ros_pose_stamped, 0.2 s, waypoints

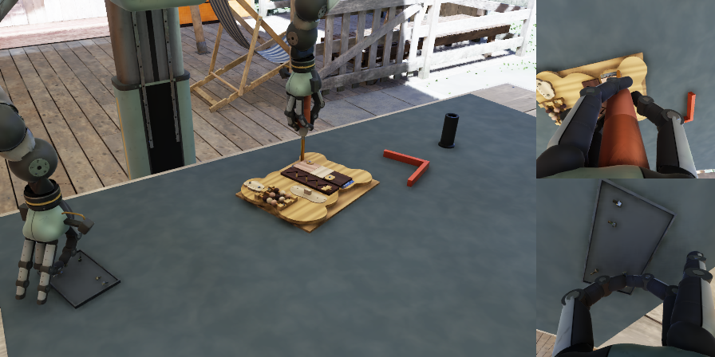R 499 -417 30, 0 0 -100, 67 -74 0, 0, tips 0 -8 128, 23 89 140, 0 6 130, -23 88 141. L 371 251 138, 0 9 -100, 0 100 9, 27, tips 0 15 144, 23 0 146, 0 -30 146, -23 -1 146. Base. Camera 1332 -454 644, -74 45 -50, 52 85 0
right_pose: {position: {x: 0.4988, y: -0.4166, z: 0.0296}, orientation: {x: 0.933, y: 0.361, z: 0.001, w: 0.002}}
right_gripper: {position: 0.0000}
right_thumb: {thumb_x: 0.0000, thumb_y: -0.0080, thumb_z: 0.1283}
right_index: {index_x: 0.0230, index_y: 0.0887, index_z: 0.1402}
right_middle: {middle_x: 0.0000, middle_y: 0.0064, middle_z: 0.1300}
right_ring: {ring_x: -0.0230, ring_y: 0.0881, ring_z: 0.1406}
left_pose: {position: {x: 0.3715, y: 0.2509, z: 0.1376}, orientation: {x: -0.001, y: 0.999, z: 0.047, w: 0.002}}
left_gripper: {position: 0.0268}
left_thumb: {thumb_x: 0.0000, thumb_y: 0.0149, thumb_z: 0.1438}
left_index: {index_x: 0.0230, index_y: 0.0002, index_z: 0.1458}
left_middle: {middle_x: 0.0000, middle_y: -0.0296, middle_z: 0.1465}
left_ring: {ring_x: -0.0230, ring_y: -0.0008, ring_z: 0.1459}
base: {forward: 0.0000, left: 0.0000, turn_left: 0.000}

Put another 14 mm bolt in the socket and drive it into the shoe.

right_pose: {position: {x: 0.5005, y: -0.4140, z: 0.0538}, orientation: {x: 0.927, y: 0.375, z: 0.005, w: -0.010}}
right_thumb: {thumb_x: 0.0000, thumb_y: -0.0041, thumb_z: 0.1260}
right_index: {index_x: 0.0230, index_y: 0.0897, index_z: 0.1397}
right_middle: {middle_x: 0.0000, middle_y: 0.0015, middle_z: 0.1276}
right_ring: {ring_x: -0.0230, ring_y: 0.0882, ring_z: 0.1405}
left_pose: {position: {x: 0.3708, y: 0.2513, z: 0.1518}, orientation: {x: -0.001, y: 0.999, z: 0.046, w: 0.003}}
left_gripper: {position: 0.0120}
left_thumb: {thumb_x: 0.0000, thumb_y: -0.0021, thumb_z: 0.1361}
left_index: {index_x: 0.0230, index_y: -0.0007, index_z: 0.1458}
left_middle: {middle_x: 0.0000, middle_y: -0.0023, middle_z: 0.1374}
left_ring: {ring_x: -0.0230, ring_y: -0.0011, ring_z: 0.1458}
base: {forward: 0.0000, left: 0.0001, turn_left: 0.000}
